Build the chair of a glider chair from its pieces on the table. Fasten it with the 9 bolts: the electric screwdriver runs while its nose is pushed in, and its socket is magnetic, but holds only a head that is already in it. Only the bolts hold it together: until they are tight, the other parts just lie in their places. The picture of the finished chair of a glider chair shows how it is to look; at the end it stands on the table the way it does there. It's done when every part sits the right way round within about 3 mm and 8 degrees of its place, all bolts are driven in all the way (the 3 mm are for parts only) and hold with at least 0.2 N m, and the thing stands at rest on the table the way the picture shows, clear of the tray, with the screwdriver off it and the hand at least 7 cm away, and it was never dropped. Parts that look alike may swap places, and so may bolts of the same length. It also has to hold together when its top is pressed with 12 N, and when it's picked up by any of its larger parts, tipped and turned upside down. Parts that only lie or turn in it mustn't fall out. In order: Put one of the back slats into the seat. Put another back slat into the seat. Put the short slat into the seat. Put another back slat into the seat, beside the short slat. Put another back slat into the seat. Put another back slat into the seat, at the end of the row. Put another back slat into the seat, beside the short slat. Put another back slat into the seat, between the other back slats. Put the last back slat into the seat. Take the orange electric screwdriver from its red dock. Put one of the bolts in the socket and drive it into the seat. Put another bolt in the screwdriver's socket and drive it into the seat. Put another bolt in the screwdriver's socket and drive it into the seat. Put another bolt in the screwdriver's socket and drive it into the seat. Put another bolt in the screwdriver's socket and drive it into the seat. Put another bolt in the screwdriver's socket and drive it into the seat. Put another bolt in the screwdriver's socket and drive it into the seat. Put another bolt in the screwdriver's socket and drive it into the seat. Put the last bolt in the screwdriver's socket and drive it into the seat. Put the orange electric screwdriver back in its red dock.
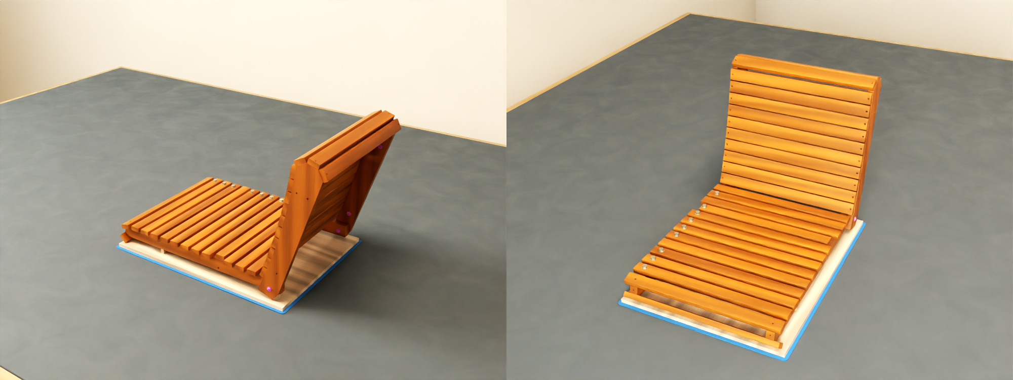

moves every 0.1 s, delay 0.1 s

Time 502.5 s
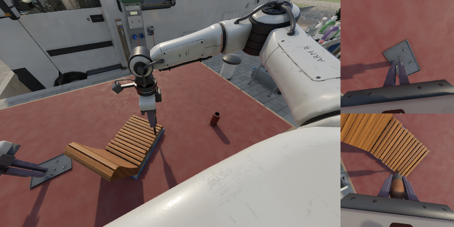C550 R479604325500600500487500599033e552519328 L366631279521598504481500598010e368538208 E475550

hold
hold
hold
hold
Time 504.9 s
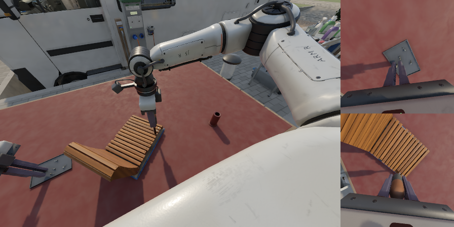C550 R479604325500600500487500599033e552519328 L366631279521598504481500598010e368538208 E475550

R500500500 L499502503499500500503
R499496499 L497504506500500500503
R499494499 L496506507
R500492500 L496507507500500500496
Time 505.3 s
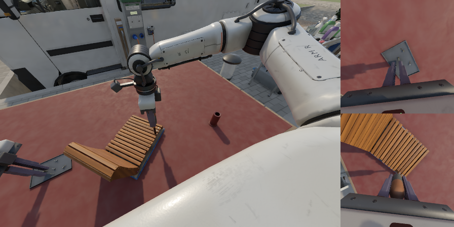C550 R479602324500600500487500599033e552519328 L365632281521598504481500598013e368538210 E475550

R500487500 L497507504
R500487500 L499506501
R500490500 L500505500500499501505
R500492500e500493498 L499503500
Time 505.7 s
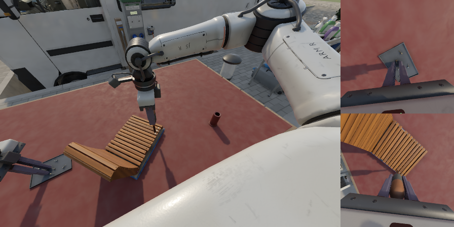C550 R479598324500600500487500599033e552517328 L364635282521598504481500598010e369540213 E475550

hold
R500498500
L500501500
L500501500500500500492
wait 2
